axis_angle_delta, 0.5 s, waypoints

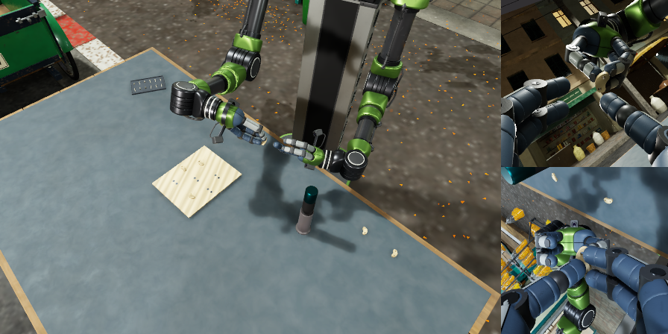R 565 -26 266, -28 69 -67, -20 -72 -66, 0, tips 0 -8 144, 12 8 146, -12 8 146. L 541 36 238, 49 -67 56, -29 -73 -62, 26, tips 0 22 146, 12 -21 147, -12 -21 146. Base. Camera 1196 257 992, -56 -28 -78, -44 90 0

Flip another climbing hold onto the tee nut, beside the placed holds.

right position: -0.1 -0.7 -0.6; rotation: -0.18 -0.98 -0.05 19.7; thumb: 0.0 0.6 -0.2; index: 0.0 -0.5 -0.2; middle: 0.0 -0.5 -0.2
left position: 0.0 0.2 0.0; rotation: -0.30 0.67 0.67 0.7; gripper: 2.6; thumb: 0.0 0.0 0.0; index: 0.0 0.0 0.0; middle: 0.0 0.0 0.0
